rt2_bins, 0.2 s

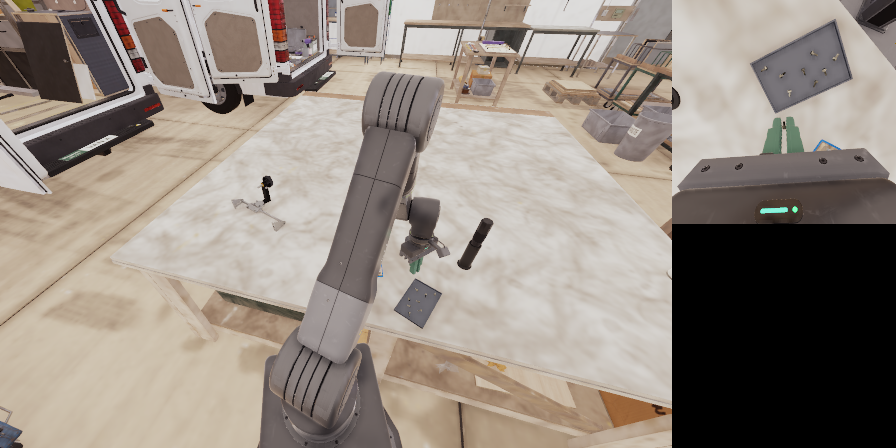R 381 -332 65, -11 -4 -99, -40 92 1, 6. Base. Camera -86 -12 736, 73 -10 -68, -13 -99 0

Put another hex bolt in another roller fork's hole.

0 142 133 130 139 104 152 240 128 128 128
